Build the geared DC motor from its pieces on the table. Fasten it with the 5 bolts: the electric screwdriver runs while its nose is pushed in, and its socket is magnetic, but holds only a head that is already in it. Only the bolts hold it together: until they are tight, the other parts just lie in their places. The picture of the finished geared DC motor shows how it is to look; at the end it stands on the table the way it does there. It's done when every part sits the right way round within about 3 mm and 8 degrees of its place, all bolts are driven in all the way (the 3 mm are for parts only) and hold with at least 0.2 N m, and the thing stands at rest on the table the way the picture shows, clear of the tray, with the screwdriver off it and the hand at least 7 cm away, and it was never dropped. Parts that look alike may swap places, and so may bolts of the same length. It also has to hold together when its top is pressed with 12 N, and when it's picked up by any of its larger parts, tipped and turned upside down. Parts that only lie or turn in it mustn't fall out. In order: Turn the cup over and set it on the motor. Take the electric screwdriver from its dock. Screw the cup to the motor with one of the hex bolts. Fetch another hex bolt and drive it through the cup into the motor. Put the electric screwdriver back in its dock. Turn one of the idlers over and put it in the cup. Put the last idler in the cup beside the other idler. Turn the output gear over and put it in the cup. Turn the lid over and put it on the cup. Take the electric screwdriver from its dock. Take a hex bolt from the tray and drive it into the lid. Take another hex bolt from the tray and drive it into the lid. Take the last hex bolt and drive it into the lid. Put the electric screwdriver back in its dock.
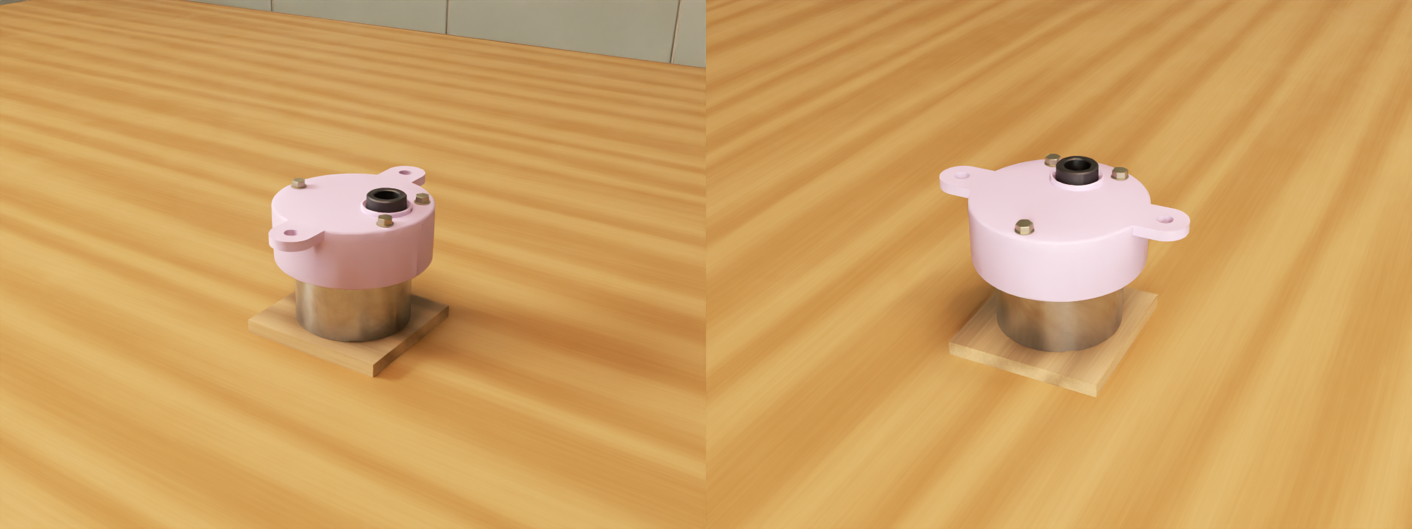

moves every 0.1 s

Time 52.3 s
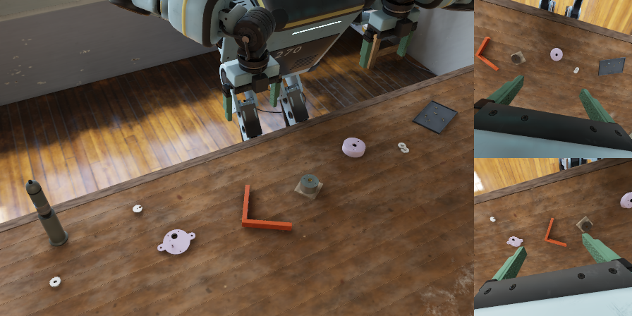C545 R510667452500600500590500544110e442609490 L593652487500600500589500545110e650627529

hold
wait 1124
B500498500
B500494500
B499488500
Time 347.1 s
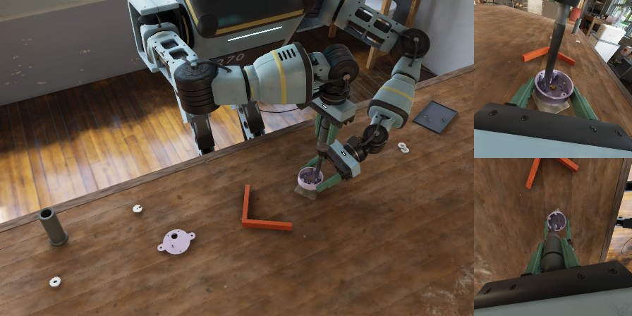C545 R557687451501600500441500581030e480642444 L552729453416534459456499590068e630675537

hold
hold
hold
hold
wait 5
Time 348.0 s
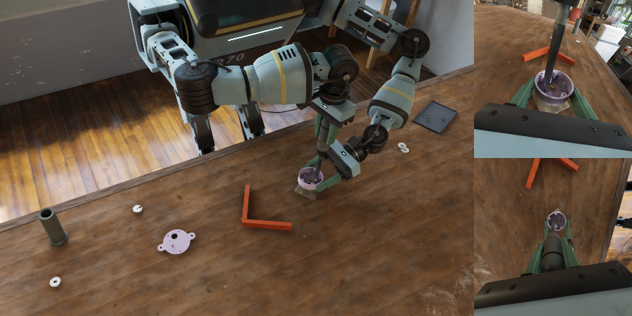C545 R557687451501600500441500581030e480642444 L552729453416534459456499590068e630675537

hold
hold
hold
hold
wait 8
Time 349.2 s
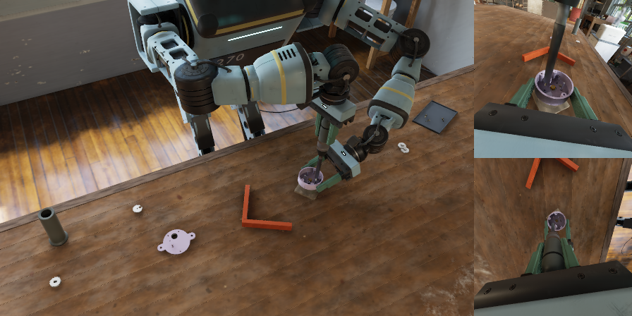C545 R557687451501600500441500581030e480642444 L552729453416534459456500590068e630675537

hold
hold
hold
hold
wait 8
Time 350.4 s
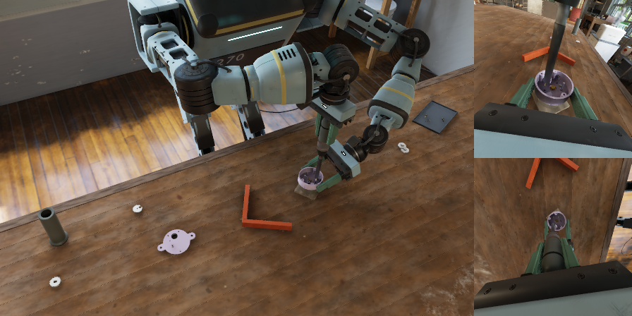C545 R557687451501600500441500581030e480642444 L552729453416534459456500590068e630675537

R500500500501500500500
R500504500
R500507501501500499500
R500506501
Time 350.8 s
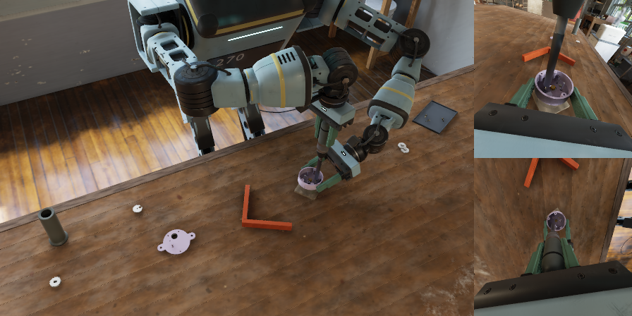C545 R557689451501600502441500581030e480643443 L552729453416534459456500590068e630675537

R500503500
hold
R500500500
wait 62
R501500499
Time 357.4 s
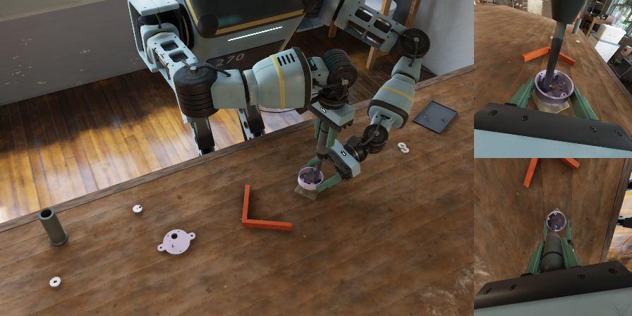C545 R557690451501600502441500581030e480644443 L552729453416534459456500590068e630675537

R501501499
R501501499
R501501498
hold
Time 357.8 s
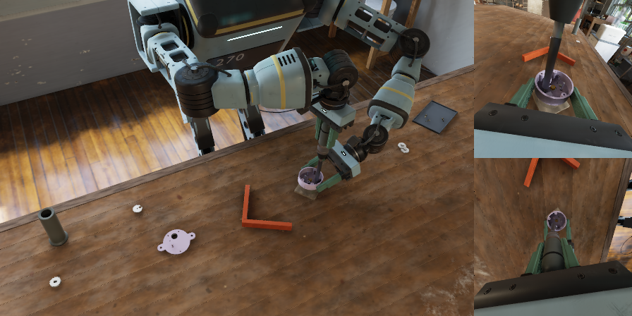C545 R557690451501600502441499581030e480644443 L552729453416534459456500590068e630675537

R501501498
R500501499
R500502501
R499502502
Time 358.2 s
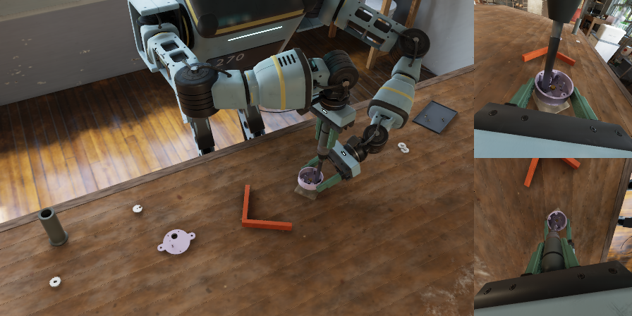C545 R557690451501600502441499581030e480644443 L552729453416534459456500590068e630675537

hold
hold
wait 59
R499501501
hold
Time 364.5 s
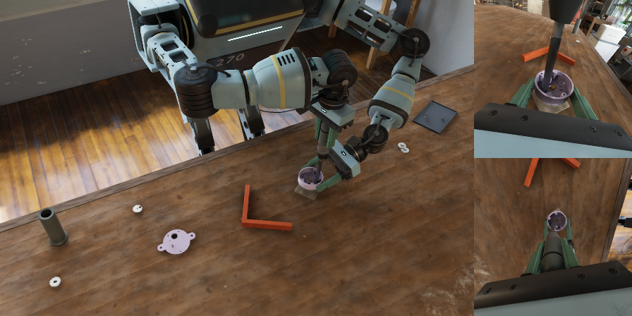C545 R557690451502600501441500581030e480644443 L552729453416534459456500590068e630675537

R498501502
hold
R498501501
R498501501
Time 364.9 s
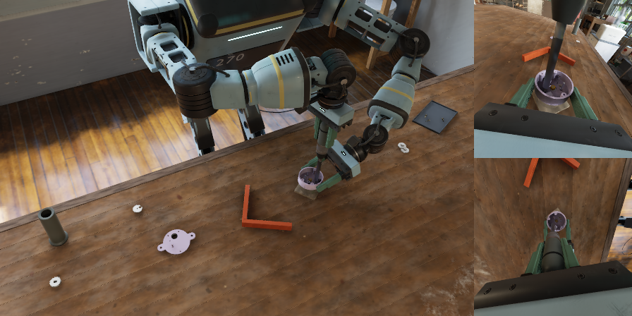C545 R557690451502600501441501581030e479644443 L552729453416534459456500590068e630675537

R499501501
R501502500
hold
R501502499
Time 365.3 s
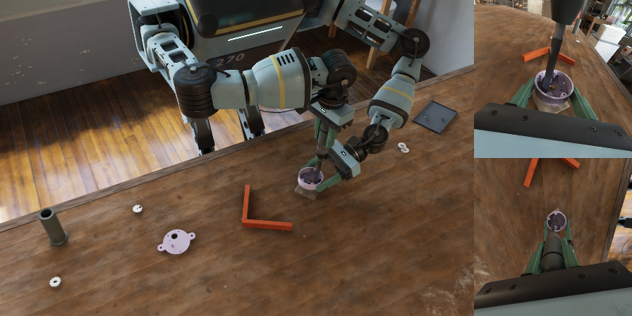C545 R557690451502600501441500581030e479644443 L552729453416534459456500590068e630675537

hold
hold
hold
hold
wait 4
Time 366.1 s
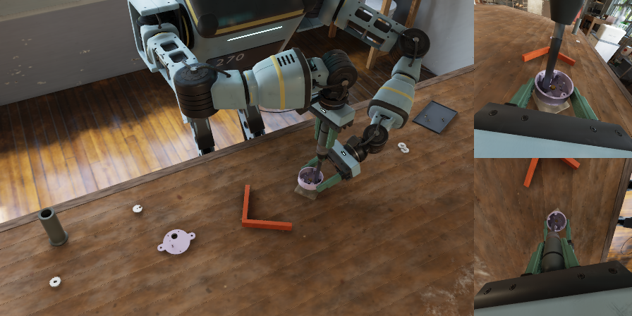C545 R557690451501600501441500581030e480644443 L552729453416534459456499590068e630675537

hold
hold
hold
hold
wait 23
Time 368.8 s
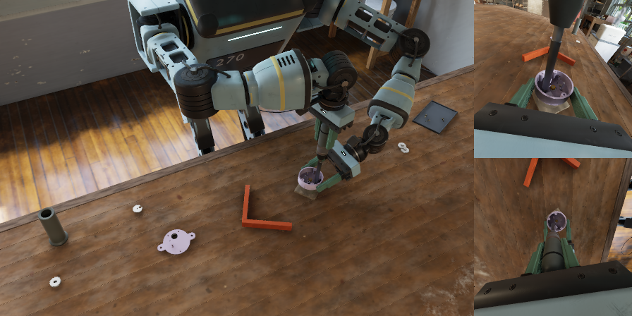C545 R557691451501600501441500581030e480645443 L552729453416534459456499590068e630675537

hold
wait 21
R501499501
hold
R501499501
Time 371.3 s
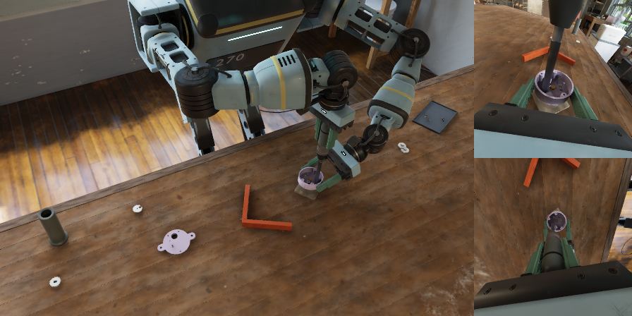C545 R557691451501600501441500581030e480645443 L552729453416534459456499590068e630675537

R502499501
hold
R502499500
R501499500
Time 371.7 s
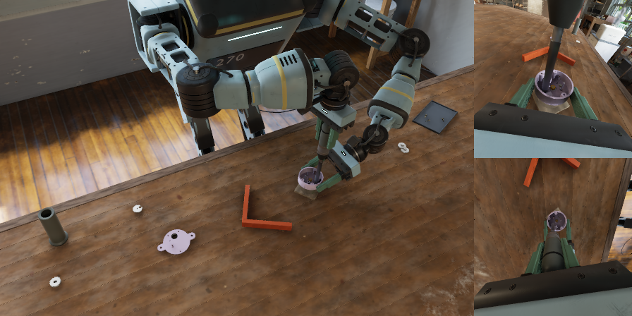C545 R558691451500600501441499581030e481644444 L552729453416534459456499590068e630675537

R500499500
R499500500
R498500500
hold
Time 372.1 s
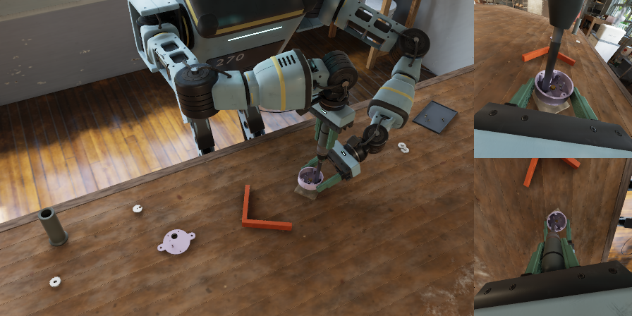C545 R557691451501600501441500581030e480645443 L552729453416534459456499590068e630675537

hold
hold
hold
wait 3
R499501500
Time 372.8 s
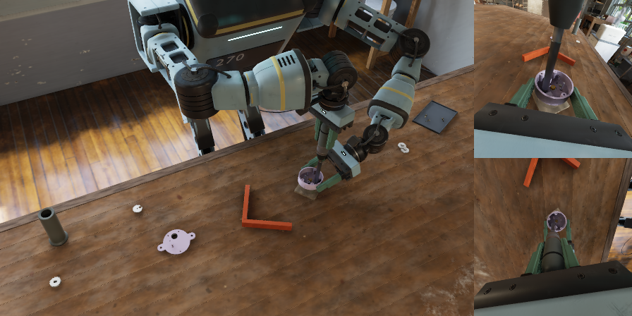C545 R557691451501600501441500581030e480645443 L552729453416534459456499590068e630675537

R499502500
R499502500
R500502500
R500503500
R500504500
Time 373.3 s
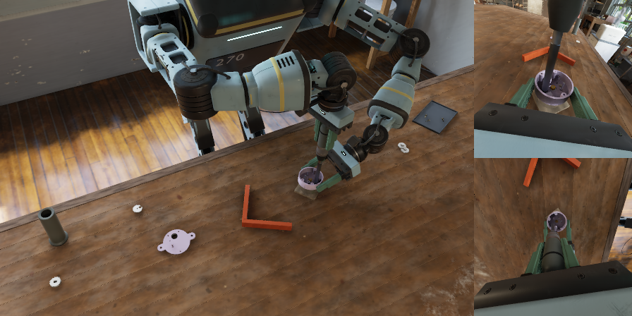C545 R557692451502600501441500581030e479645443 L553729453416534459456499590068e630675537

R500504500
hold
hold
R499504500
hold
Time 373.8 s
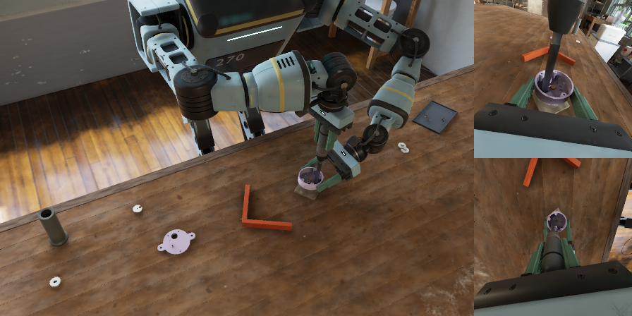C545 R557692451502600501441500581030e479646443 L552729453416534459456500590068e630675537

hold
hold
R500504500
hold
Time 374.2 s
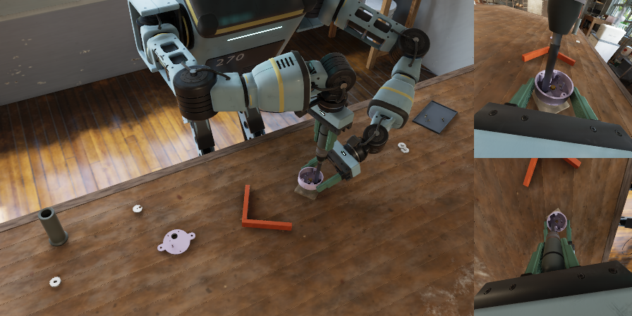C545 R557692451502600501441500581030e479646443 L552729453416534459456500590068e630675537

hold
hold
hold
hold
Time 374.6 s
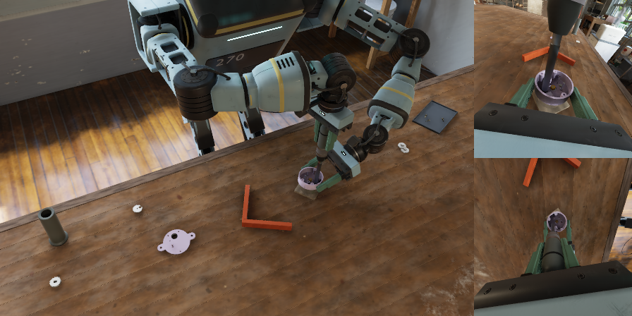C545 R557692451502600501441500581030e479646443 L552729453416534459456500590068e630675537

hold
hold
R500504500
hold
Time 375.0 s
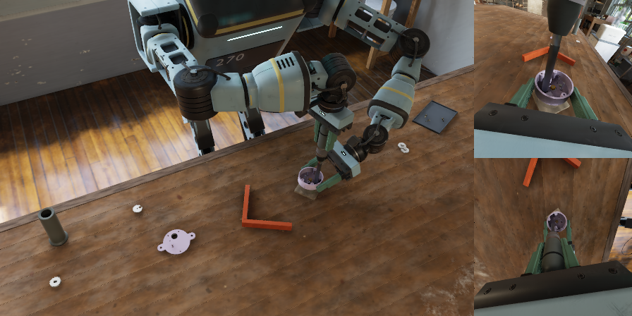C545 R557692451502600501441500581030e479646443 L552729453416534459456500590068e630675537

hold
hold
R500504500
hold
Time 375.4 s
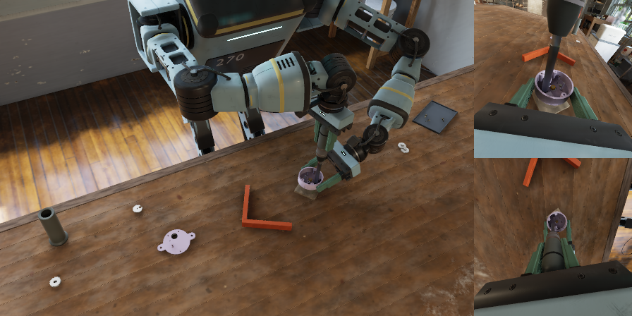C545 R557693451502600501441500581030e480646443 L552729453416534459456500590068e630675537

hold
hold
hold
hold
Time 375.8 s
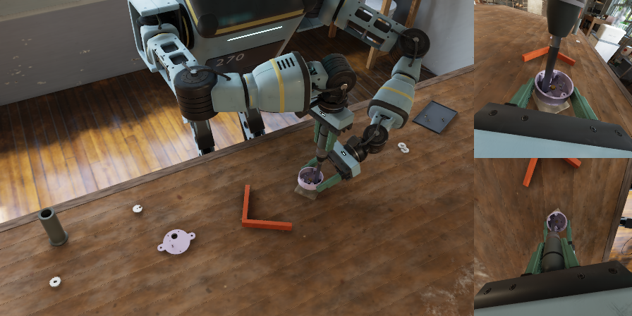C545 R557693451502600501441500581030e480646443 L552729453416534459456500590068e630675537

hold
R500504500
hold
hold
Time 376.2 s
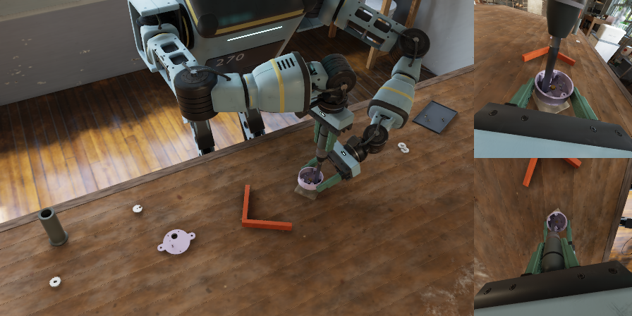C545 R557693451502600501441500581030e480646443 L552729453416534459456500590068e630675537

hold
hold
hold
hold
